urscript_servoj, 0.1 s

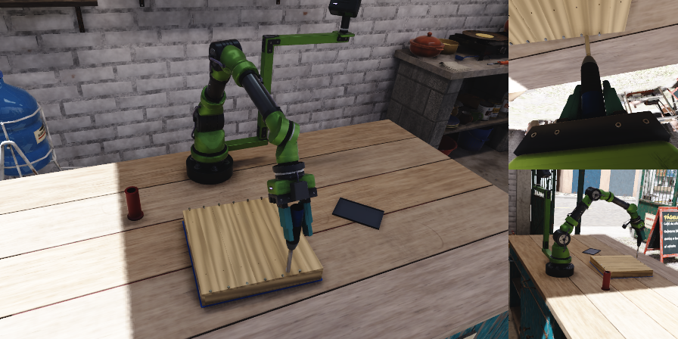R joints 2 29 7 82 -20 46 -3, 582 26 201, 50 0 -87, 1 100 0, 36. Camera 1088 -319 751, -76 35 -55, 39 92 5
servoj([0.0342, 0.5064, 0.1295, 1.4323, -0.3570, 0.7954, -0.0500])
rq_move(158)

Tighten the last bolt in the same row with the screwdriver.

servoj([-0.0288, 0.5187, 0.1135, 1.3984, -0.3878, 0.8240, 0.0012])
rq_move(255)
